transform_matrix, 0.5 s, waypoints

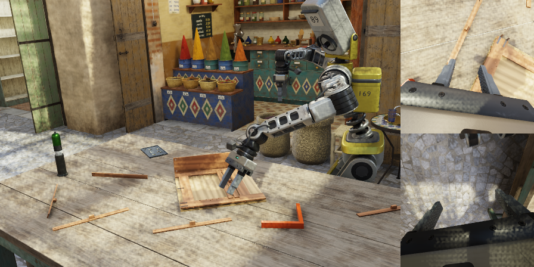R 327 -203 222, -1 1 -100, -1 100 1, 110. L 343 645 96, 40 45 -80, 73 -68 -1, 48. Base. Camera -72 1771 677, 39 -87 -30, -92 -39 -6
right matrix: -1.000 -0.008 -0.007 0.327 -0.008 1.000 0.012 -0.203 0.007 0.012 -1.000 0.222; gripper: 0.110
left matrix: 0.547 0.734 0.401 0.343 0.582 -0.679 0.447 0.645 0.601 -0.011 -0.799 0.096; gripper: 0.048
base: 0.000 0.000 0.000

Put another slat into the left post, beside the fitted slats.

right matrix: -1.000 -0.008 -0.006 0.327 -0.008 1.000 0.011 -0.202 0.006 0.011 -1.000 0.221
left matrix: 0.581 0.567 0.584 0.311 0.396 -0.824 0.405 0.682 0.711 -0.004 -0.703 0.073; gripper: 0.053
